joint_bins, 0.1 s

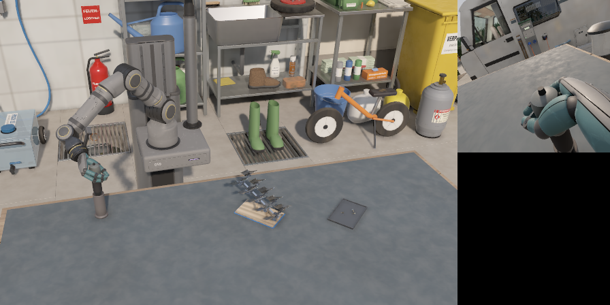R joints 49 33 -8 89 77 71 -39, 488 -260 931, 37 82 -44, 88 -46 -10, 0, tips 13 30 103, 17 43 104, 3 40 103. Torso joints 429. Base. Camera 1892 -239 1843, -82 24 -52, 28 96 1

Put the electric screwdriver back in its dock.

128 128 128 128 128 128 128 3 128 127 128 128 129 128 128 129 128 128 128 128 128
